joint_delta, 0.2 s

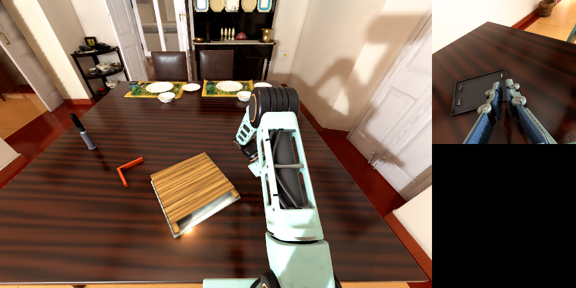R joints -1 54 1 93 -38 80 -27, 410 -158 67, -54 -62 -57, -78 63 5, 10. Torso joints 305. Base. Camera 5 134 690, 75 -1 -66, -1 -100 0

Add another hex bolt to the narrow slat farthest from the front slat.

R493545489489473506551500 B500500500
